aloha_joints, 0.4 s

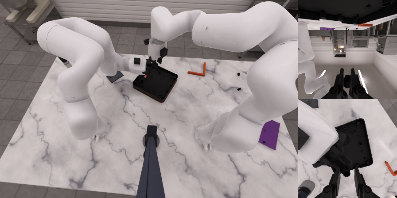R joints 60 5 -19 111 1 65 -4, 428 -1 228, 0 -1 -100, 71 -71 1, 32. L joints 55 23 -45 140 108 100 26, 427 18 181, 0 -100 0, 100 0 0, 15. Camera -98 5 787, 44 4 -90, 8 -100 0
[0.956, 0.405, -0.789, 2.450, 1.879, 1.746, 0.454, 0.17, 1.055, 0.093, -0.332, 1.932, 0.018, 1.133, -0.071, 0.36]

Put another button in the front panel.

[0.956, 0.405, -0.789, 2.450, 1.879, 1.746, 0.454, 0.00, 1.055, 0.100, -0.330, 1.938, 0.014, 1.125, -0.067, 0.36]
